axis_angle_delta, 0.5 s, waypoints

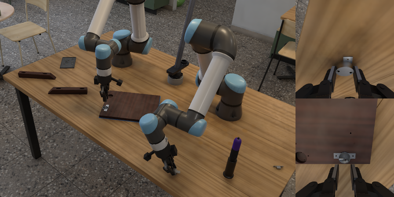R 513 -107 856, 0 1 -100, 84 54 0, 22. L 629 440 790, -24 36 -90, -83 -56 0, 32. Camera 1465 943 1866, -63 -50 -59, -64 77 4

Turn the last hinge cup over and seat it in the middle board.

right position: -0.6 1.1 0.5; rotation: 0.93 -0.34 0.11 4.3; gripper: 3.1
left position: 0.1 0.0 0.7; rotation: 0.47 -0.49 0.73 0.2; gripper: 2.2
